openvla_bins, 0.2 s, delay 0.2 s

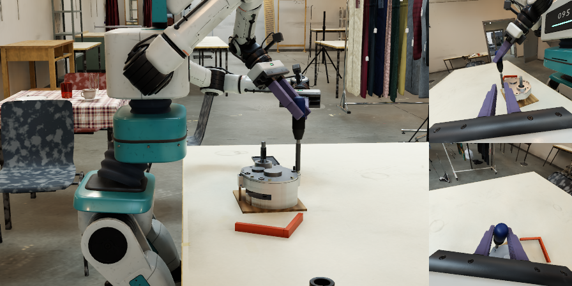R 231 -80 1657, 60 77 -24, -55 17 -82, 34. L 255 -85 1868, -13 41 -91, -99 -2 13, 20. Base. Camera 519, -1 -98 -21

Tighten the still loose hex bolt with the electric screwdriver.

128 128 128 128 128 128 48 128 128 128 128 128 128 40 128 128 128
